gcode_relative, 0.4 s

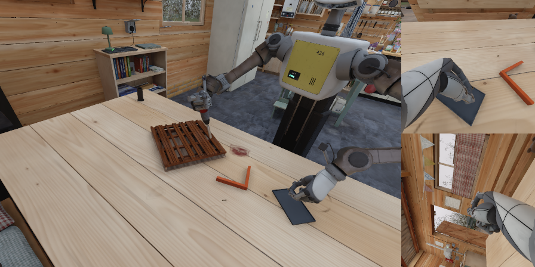R 719 22 351, -8 91 41, 99 10 -4, 0, tips 25 84 119, 26 83 97, 6 36 63, -12 33 60. L 529 326 61, 5 -57 -82, -88 -42 24, 0, tips 19 -45 122, 20 -56 123, 7 -48 69, -11 -46 61. Base. Camera 1104 475 605, -50 -65 -57, -83 55 9

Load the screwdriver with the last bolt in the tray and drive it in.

T1 G91 G1 X14.8 Y64.6 Z0.9 A6.5 B9.2 C6.3 S0.5
T2 G91 G1 X18.4 Y0.7 Z16.9 A-7.0 B-3.4 C6.6 S0.3
